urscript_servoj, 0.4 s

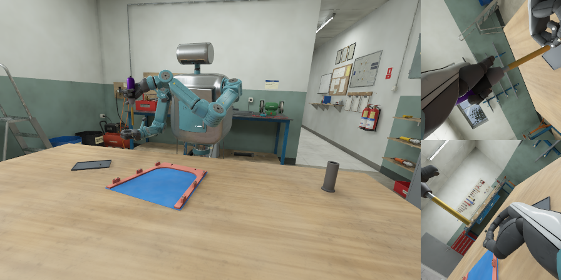R joints 2 18 -17 111 43 -2 66, 518 -118 140, 50 86 12, 86 -50 -1, 0, tips 18 40 106, 19 52 108, 7 45 63. L joints 71 4 -54 104 33 -60 -51, 564 -129 322, 90 -23 -36, 25 97 1, 0, tips 65 -96 79, 21 -30 76, 5 -27 63. Torso joints 249. Base. Camera 1187 598 353, -89 -40 -24, -42 91 4
servoj([0.0283, 0.3151, -0.2881, 1.9368, 0.7522, -0.0339, 1.1540]) # right
rq_move(255) # right
set_thumb([0.018, 0.040, 0.106]) # right
set_index([0.019, 0.052, 0.108]) # right
set_middle([0.007, 0.045, 0.063]) # right
servoj([1.2433, 0.0764, -0.9364, 1.8070, 0.5723, -1.0385, -0.8967]) # left
rq_move(255) # left
set_thumb([0.065, -0.096, 0.079]) # left
set_index([0.021, -0.030, 0.076]) # left
set_middle([0.005, -0.027, 0.063]) # left
set_torso([0.249])
set_base([0.000, 0.000, 0.0000])

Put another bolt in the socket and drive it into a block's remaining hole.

servoj([0.0469, 0.3635, -0.3571, 1.9083, 0.7843, 0.0847, 1.1867]) # right
set_thumb([0.019, 0.044, 0.103]) # right
set_index([0.020, 0.048, 0.105]) # right
servoj([1.2328, 0.0709, -0.9449, 1.7945, 0.5792, -1.0182, -0.9045]) # left
rq_move(254) # left
set_thumb([0.065, -0.095, 0.080]) # left
set_index([0.022, -0.030, 0.067]) # left
set_middle([0.006, -0.032, 0.057]) # left
